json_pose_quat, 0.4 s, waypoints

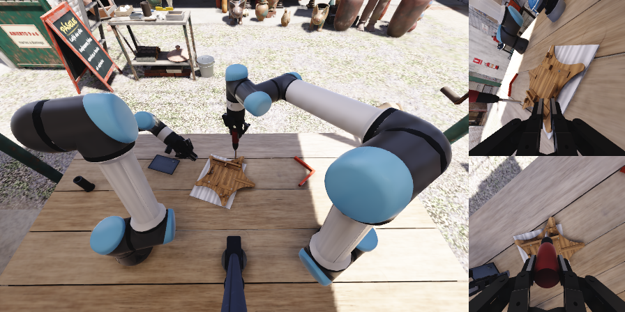R 486 -11 247, -2 1 -100, -57 -82 1, 34. L 455 208 106, -45 -76 -47, -24 62 -75, 10. Camera -87 -1 855, 59 0 -81, -1 -100 0
{"right": {"position": [0.486, -0.011, 0.247], "rotation": [0.000, 0.954, -0.300, -0.009], "gripper": 0.034}, "left": {"position": [0.455, 0.208, 0.106], "rotation": [0.266, 0.006, -0.858, 0.439], "gripper": 0.010}}

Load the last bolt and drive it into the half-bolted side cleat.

{"right": {"position": [0.486, -0.011, 0.248], "gripper": 0.000}, "left": {"position": [0.460, 0.236, 0.102], "rotation": [0.131, -0.171, -0.882, 0.419]}}
